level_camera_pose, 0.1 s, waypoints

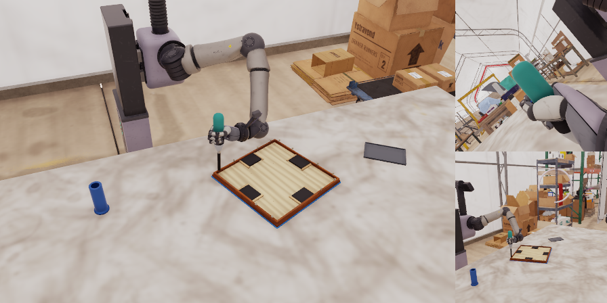R -52 734 1008, -39 -10 -92, -91 -9 40, 0, tips 30 49 89, 16 28 65, 4 26 63, -7 23 60. Base. Camera 914, 0 61 79, 100 0 0
R487684502461490408409491540000t500500500i500500500m500500500r500500500 B500500500

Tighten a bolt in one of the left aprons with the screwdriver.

R487682502460491409409491541000t498512493i500509478m501512481r500512480 B499500500
